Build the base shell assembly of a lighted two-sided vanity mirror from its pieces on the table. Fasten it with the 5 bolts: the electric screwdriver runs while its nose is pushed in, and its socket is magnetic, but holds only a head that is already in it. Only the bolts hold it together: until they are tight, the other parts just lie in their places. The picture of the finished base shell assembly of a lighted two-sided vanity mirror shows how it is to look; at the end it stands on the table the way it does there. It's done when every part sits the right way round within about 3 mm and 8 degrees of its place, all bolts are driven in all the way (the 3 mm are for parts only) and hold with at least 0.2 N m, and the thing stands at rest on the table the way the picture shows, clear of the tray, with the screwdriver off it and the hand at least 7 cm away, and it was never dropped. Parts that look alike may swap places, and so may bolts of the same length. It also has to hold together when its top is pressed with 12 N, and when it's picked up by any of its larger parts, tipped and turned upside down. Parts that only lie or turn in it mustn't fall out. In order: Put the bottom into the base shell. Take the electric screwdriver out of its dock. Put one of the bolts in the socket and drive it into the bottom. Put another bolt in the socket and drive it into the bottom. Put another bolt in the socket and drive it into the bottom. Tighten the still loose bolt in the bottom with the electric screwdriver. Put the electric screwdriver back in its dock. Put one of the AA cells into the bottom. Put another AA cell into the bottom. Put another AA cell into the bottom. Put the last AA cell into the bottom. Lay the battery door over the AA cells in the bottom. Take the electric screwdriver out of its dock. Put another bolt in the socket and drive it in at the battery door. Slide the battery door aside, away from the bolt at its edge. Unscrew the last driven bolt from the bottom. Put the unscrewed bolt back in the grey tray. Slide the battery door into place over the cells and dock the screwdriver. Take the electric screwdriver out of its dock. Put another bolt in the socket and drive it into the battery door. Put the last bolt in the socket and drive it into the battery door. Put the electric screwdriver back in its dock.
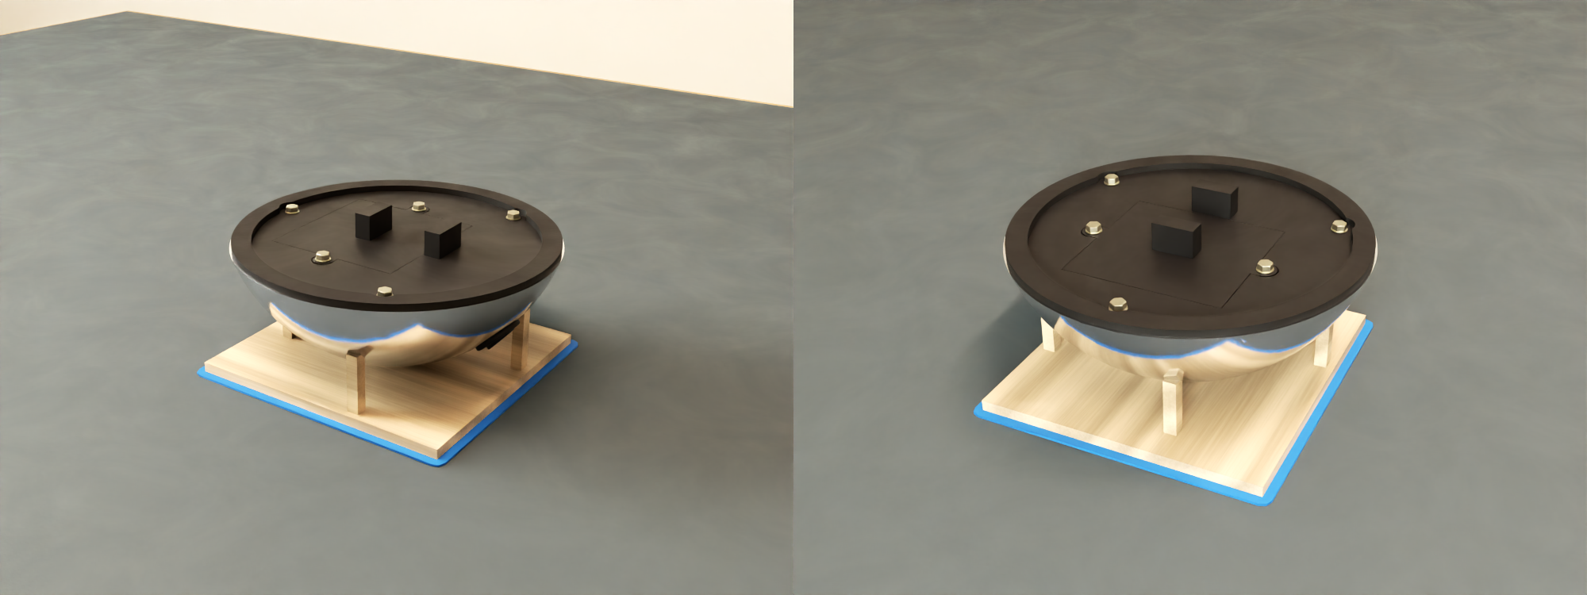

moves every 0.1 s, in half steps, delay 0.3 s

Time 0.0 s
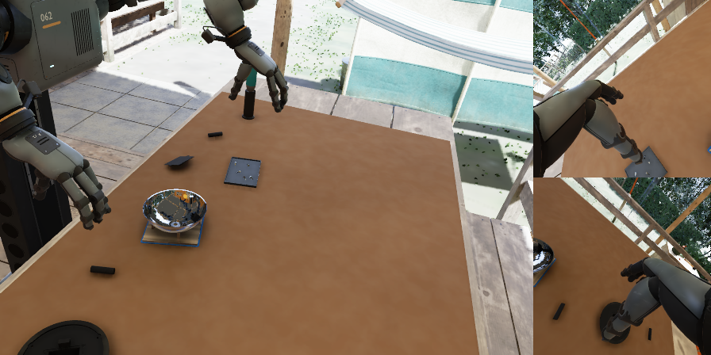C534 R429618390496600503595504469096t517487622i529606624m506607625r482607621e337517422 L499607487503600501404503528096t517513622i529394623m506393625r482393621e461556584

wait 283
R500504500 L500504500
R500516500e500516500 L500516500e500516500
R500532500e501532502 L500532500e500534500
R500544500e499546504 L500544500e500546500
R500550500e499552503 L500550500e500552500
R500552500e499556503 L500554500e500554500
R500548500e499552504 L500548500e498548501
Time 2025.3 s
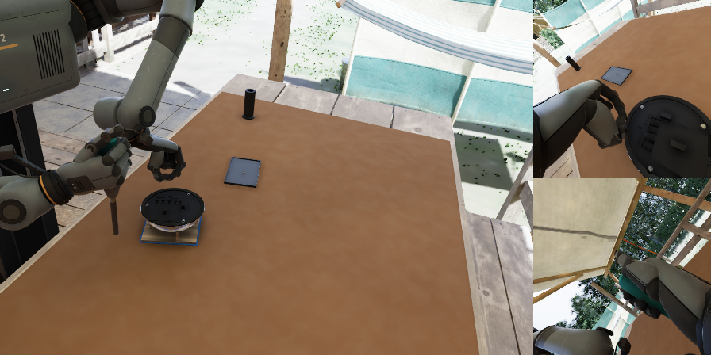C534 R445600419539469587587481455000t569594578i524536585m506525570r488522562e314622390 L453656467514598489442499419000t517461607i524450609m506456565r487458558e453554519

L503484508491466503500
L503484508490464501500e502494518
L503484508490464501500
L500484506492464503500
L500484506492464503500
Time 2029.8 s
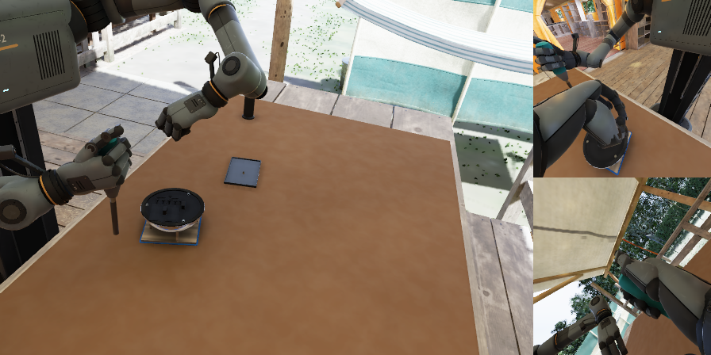C534 R445600419539469587587481455000t569594578i524536585m506525570r488522562e314622390 L454625476465588531569502572000t517460607i524449609m506456565r487458558e458559548

L521492493510468517500
L523494492510468517500
L523494494510470516500
L521494494512470517500
L520494495513470519500
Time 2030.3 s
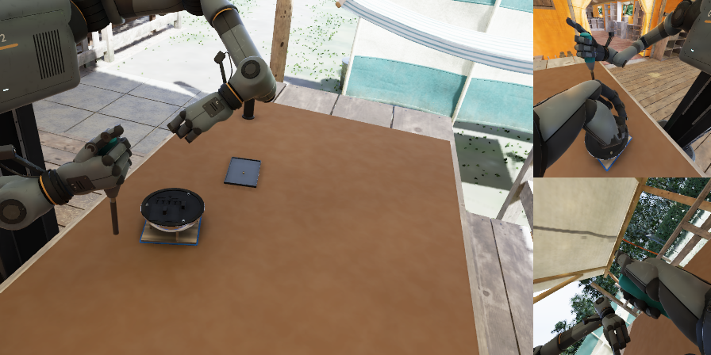C534 R445600419539469587587481455000t569594578i524536585m506525570r488522562e314622390 L459622473442577525541501591000t517460607i524449609m506456565r487458558e459562549

L518494498510470517500
L518494498509470520500
L516494498509470520500
L515496501511472519500
L509498501509476518500
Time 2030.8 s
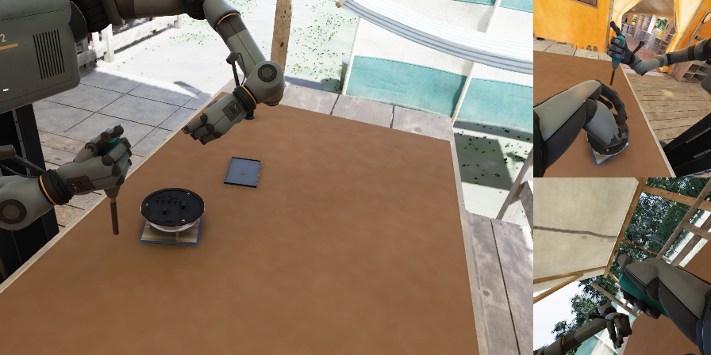C534 R445600419539469587587481455000t569594578i524536585m506525570r488522562e314622390 L463620470426565515517496599000t517460607i524449609m506456565r487458558e459564550

L507498502508478516500
L503498503507480514500
L499498503505484513500
L497498503503488509500
L491498505503492508500
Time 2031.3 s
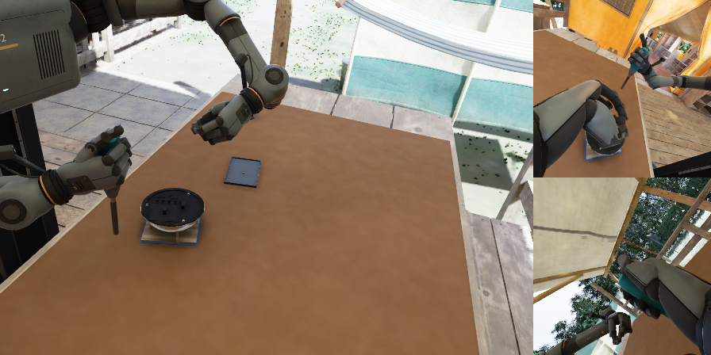C534 R445600419539469587587481455000t569594578i524536585m506525570r488522562e314622390 L466618469413550500493488599000t517460607i524450609m506456565r487458558e459566555

hold
hold
L498500501500500500500
hold
hold
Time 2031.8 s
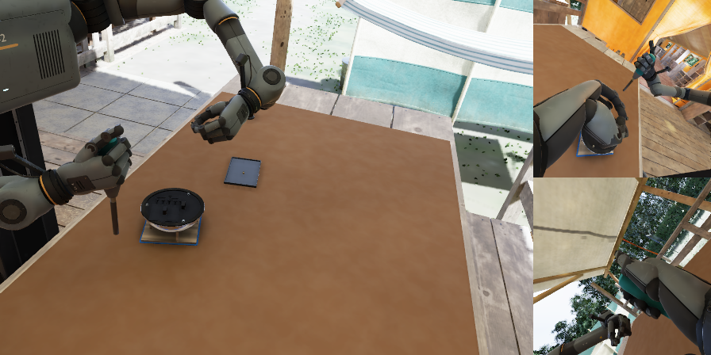C534 R445600419539469587587481455000t569594578i524536585m506525570r488522562e314622390 L465617470410542493485484597000t517460607i524450609m506456565r487458558e458566559

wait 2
R499496503
R498484513497500499500
R497474527496498495500
R495470544492496490500
R492468560489496487500
R491468575488496485500
R489470589488494483500
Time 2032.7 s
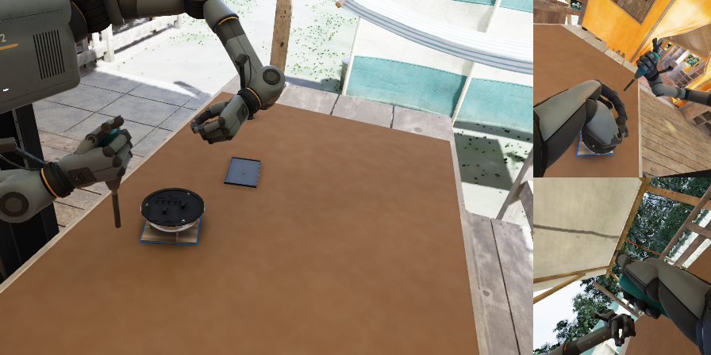C534 R444595425536469588587477456000t569594578i524536585m506525570r488522562e315623391 L465617470410542493485484597000t517460607i524450609m506456565r487458558e458566559

R487472594485494482500
R487476596485494482500
R488478598485494482500
R489478600485494482500
R488482598487494481500
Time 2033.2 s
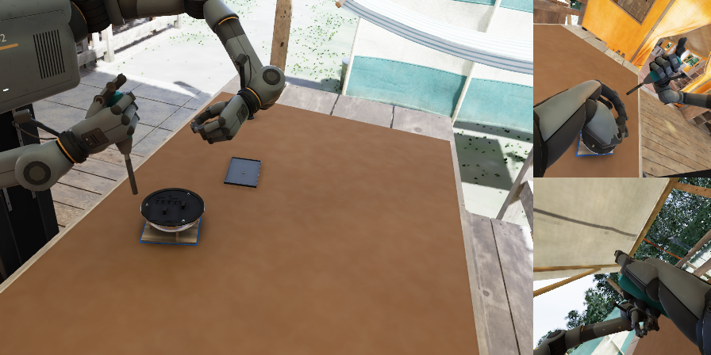C534 R441588446528474592584460463000t569594578i524536585m506525570r488522562e319630395 L465617470410542493485484597000t517460607i524450609m506456565r487458558e458566559

R488484598486494479500
R489486600484494480500
R491486599485494482500
R492488596485494482500
R494490591485494482500 Lt500498499
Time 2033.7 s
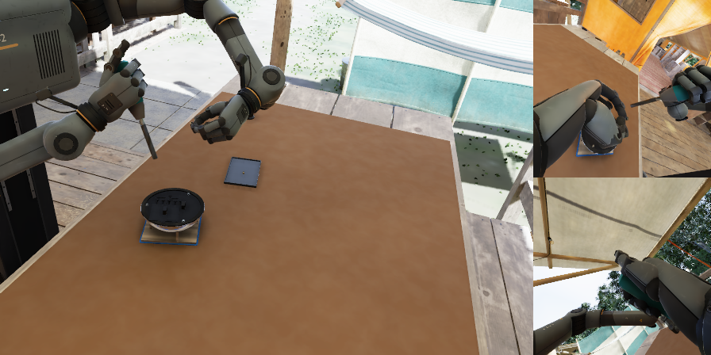C534 R437583473519480596576441473000t569594578i524536585m506525570r488522562e330639403 L465617470410542493485484597000t517460607i524450609m506456565r487458558e458566559

R496492584485496482500
R498496573486496484500
R500500559488496485500
R503504550489496487500
R508508533491496493500
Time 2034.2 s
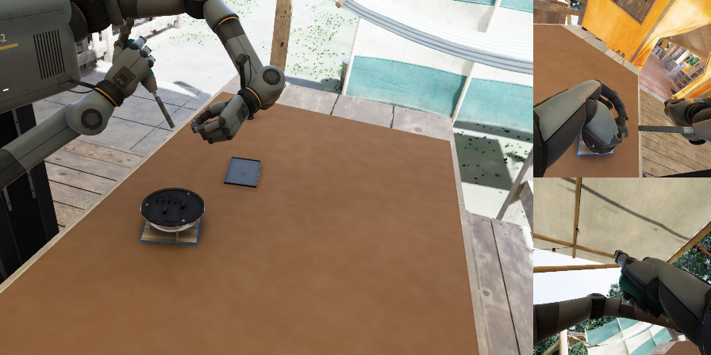C534 R435581498512489599566427484000t569594578i524536585m506525570r488522562e344644411 L465617470410542493485484598000t517460607i524450609m506456565r487458558e458566559

R510510517494498494500
R506508506
hold
hold
hold
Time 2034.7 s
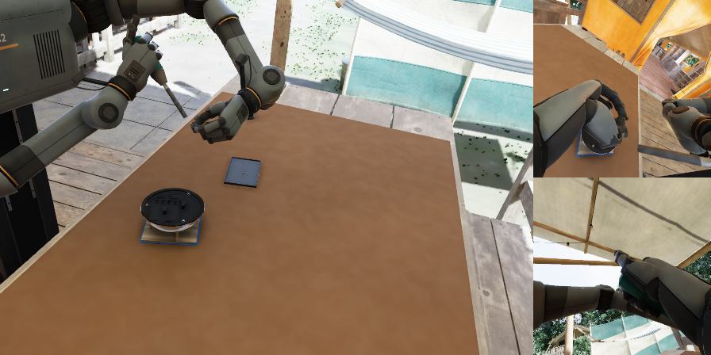C534 R436583508508494600559420490000t569594578i524536585m506525570r488522562e353643415 L465617470410542493485484597000t517460607i524450609m506456565r487458558e458566559

hold
hold
R498498501497500499500
hold
hold
R500498500
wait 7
L499500503
L497508514t501498499
L492516524
L490518531
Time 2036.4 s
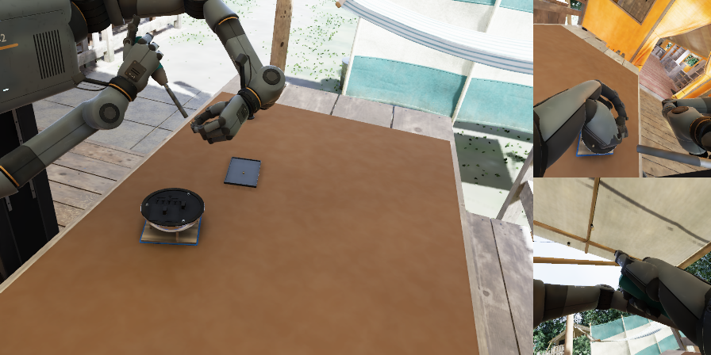C534 R436583508508494600559420491000t569594578i524536585m506525570r488522562e353643414 L465617470410542493485484598000t517460607i524450609m506456565r487458558e458566559

L490516531
L489510523
L493504515
L492502513e495490510
L492502513
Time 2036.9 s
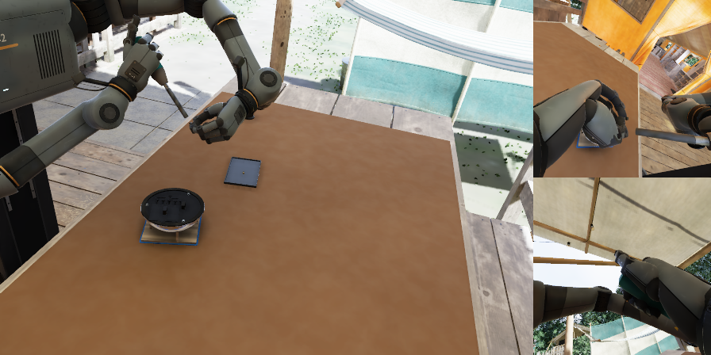C534 R436583508508494600559420491000t569594578i524536585m506525570r488522562e353643414 L463621476410542492484484597000t517460607i524450608m506456565r487458558e456566565

L494500508
hold
hold
hold
L500498500
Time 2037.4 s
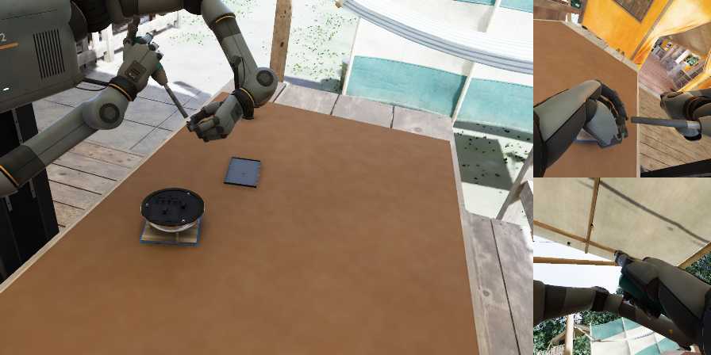C534 R436583508508494600559420491000t569594578i524536585m506525570r488522562e353643414 L461622479410542493484484597000t517461607i524450608m506456565r487458558e455565567

L500498500
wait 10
L498498501502502506500
L497496503503502509500
L497496503504502511500t502498500
L497496503503502509500
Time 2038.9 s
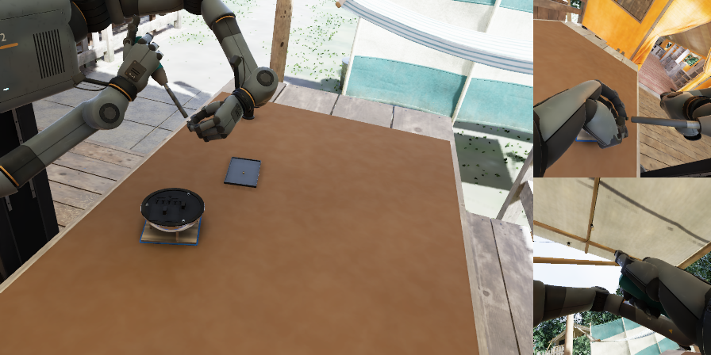C534 R436583508508494600559420491000t569594578i524536585m506525570r488522562e353643414 L461622479410542493485484598000t517461607i524450608m506456565r487458558e456565566

L496496501
L496496501
hold
L498498501t501498499
L498498501
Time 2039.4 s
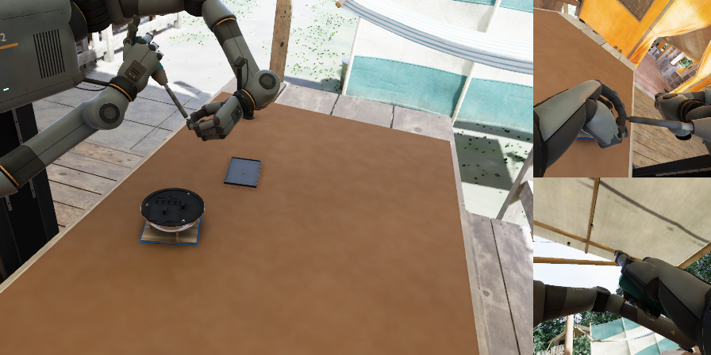C534 R436583508508494600559420491000t569594578i524536585m506525570r488522562e353643414 L461620480406535495488480597000t517460607i524450609m506456565r487458558e456566565

hold
L498498501
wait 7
L498500501
L497500499
L496500499499498496500
L496498501499498492500
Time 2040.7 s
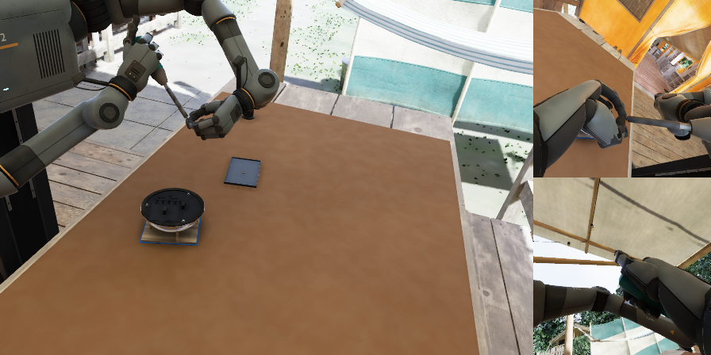C534 R436583508508495600559420491000t569594578i524536585m506525570r488522562e353643414 L460620480407535495488480597000t517460607i524450609m506456565r487458558e456565566

L497496503498496488500
L499496503498494484500
L501496502497492480500
L501496502497492480500
L501494502497492480500
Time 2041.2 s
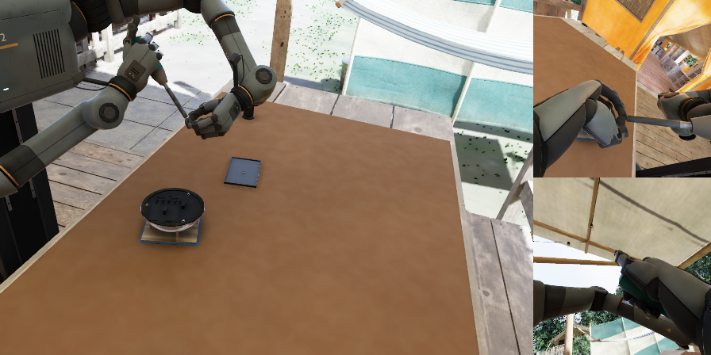C534 R436583508508495600559420491000t569594578i524536585m506525570r488522562e353643414 L460620480409541493484482597000t517460607i524450608m506456565r487458558e455564568

L500496500498494484500
L500496500499496492500
hold
hold
hold
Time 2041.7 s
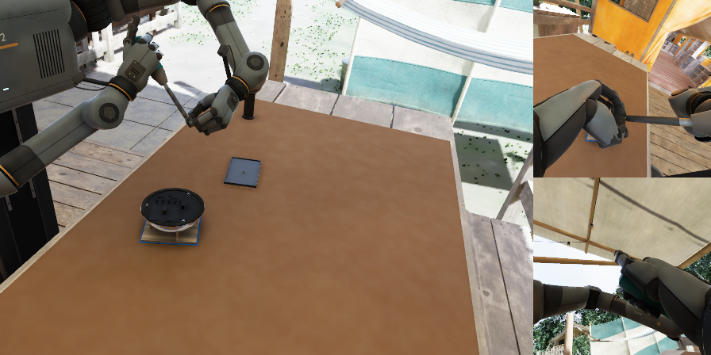C534 R436583508508495600559420491000t569594578i524536585m506525570r488522562e353643414 L460620480418556486475487596000t517460607i524450609m506456565r487458558e451560574

L498500501
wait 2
L499500503498496501500
L499500503492492503500
L499500503487488507500
L499500503484482510500
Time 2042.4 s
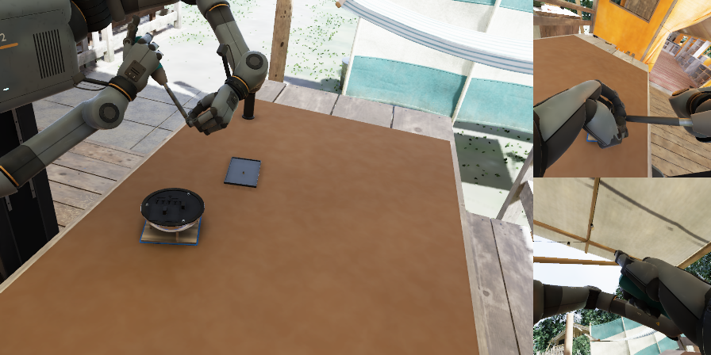C534 R436583508508495600559420491000t569594578i524536585m506525570r488522562e353643414 L460620480418556486475488596000t517460607i524450609m506456565r487458558e451560574

L499500503483478510500
L497500503481476511500
L497500503481476511500
L497500503481476513500
L499500503484480510500
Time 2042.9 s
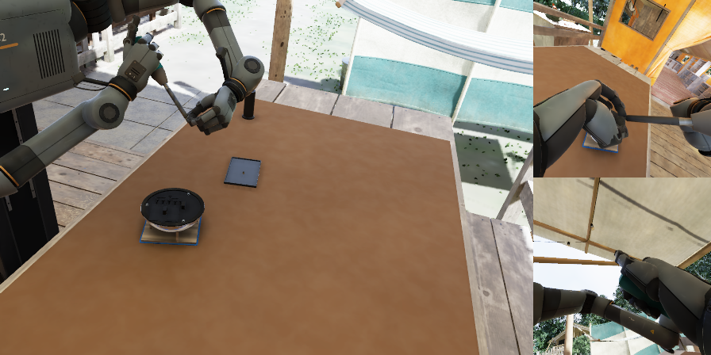C534 R436583508508495600559420491000t569594578i524536585m506525570r488522562e353643414 L460620480418548469462496593000t517460607i524450608m506456565r487458558e448563581

L498500501487486507500
L498500501493492505500
hold
hold
hold
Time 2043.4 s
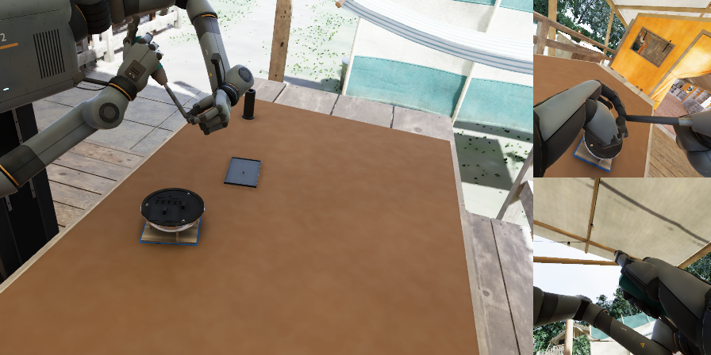C534 R436583509508495600559420491000t569594578i524536585m506525570r488522562e353643414 L460620480423534446445506583000t517460607i524450608m506456565r487458558e444567588

hold
Lt502498499
L498498501496498501500
L498500501492494503500
L499500503489488506500i500503498
L497500503486482509500
L497500503483478510500
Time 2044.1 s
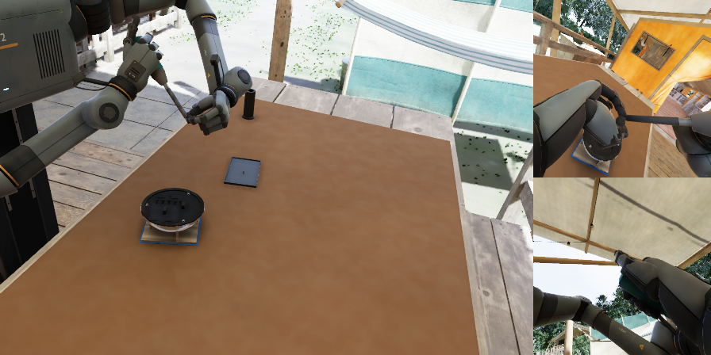C534 R436583508508495600559420491000t569594578i524536585m506525570r488522562e353643414 L460620480423531444443507582000t517461607i524450608m506456565r487458558e444568588

L496502501481476511500
L496502501481476511500
L496502501481476511500
L496502501483480510500
L496500501488484508500
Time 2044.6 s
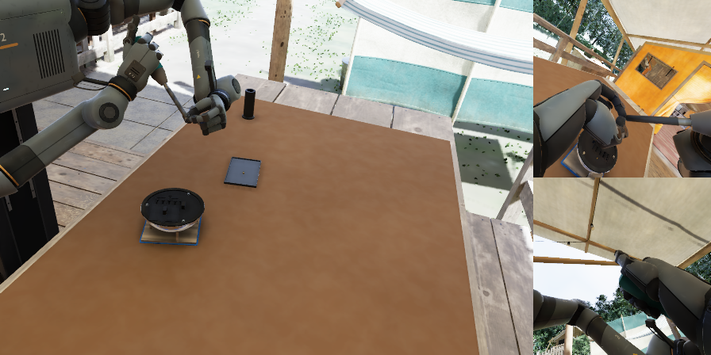C534 R436583509508495600559420491000t569594578i524536585m506525570r488522562e353643414 L460619480431517429430513571000t517461607i524450608m506456565r487458558e442570592

L496500501493490505500
hold
hold
hold
hold
